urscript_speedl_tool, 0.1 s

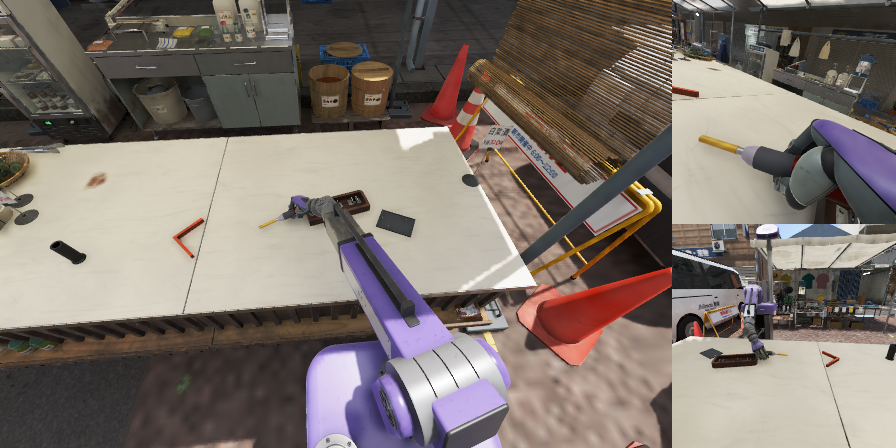R -184 856 669, -47 88 -3, -44 -21 87, 4, tips 14 40 119, 21 58 122, 4 59 122, -12 56 120, -26 57 107. Base. Head -5 54. Camera 1653, 0 81 59, 100 0 0

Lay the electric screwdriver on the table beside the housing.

speedl(in_tool([0.001, 0.001, 0.019, -0.02, -0.06, 0.18]), a=5)
rq_move(254)
set_thumb([0.000, 0.000, 0.000])
set_index([0.000, 0.000, 0.000])
set_middle([0.000, 0.000, 0.000])
set_ring([0.000, 0.000, 0.000])
set_little([0.000, 0.000, 0.000])
set_base([0.000, 0.000, 0.00])
set_head([0.00, 0.00])
